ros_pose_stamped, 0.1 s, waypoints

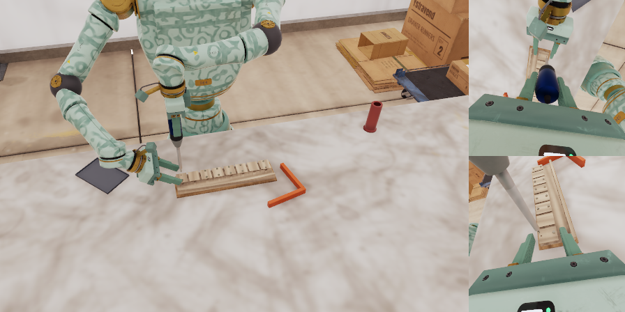R 473 -147 803, -1 81 -59, 100 1 -1, 50. L 460 -128 979, -1 -2 -100, -100 -1 1, 37. Base. Camera 1365 -165 1711, -71 16 -69, 22 98 0
right_pose: {position: {x: 0.4731, y: -0.1466, z: 0.8030}, orientation: {x: -0.629, y: -0.631, z: -0.318, w: 0.323}}
right_gripper: {position: 0.0500}
left_pose: {position: {x: 0.4596, y: -0.1281, z: 0.9791}, orientation: {x: 0.710, y: -0.705, z: 0.007, w: 0.011}}
left_gripper: {position: 0.0371}
base: {forward: 0.0000, left: 0.0000, turn_left: 0.000}

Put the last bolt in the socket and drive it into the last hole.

right_pose: {position: {x: 0.4729, y: -0.1405, z: 0.7985}, orientation: {x: -0.629, y: -0.629, z: -0.321, w: 0.325}}
right_gripper: {position: 0.0470}
left_pose: {position: {x: 0.4593, y: -0.1280, z: 0.9786}, orientation: {x: 0.710, y: -0.704, z: 0.007, w: 0.009}}
left_gripper: {position: 0.0270}
base: {forward: 0.0000, left: 0.0002, turn_left: 0.000}
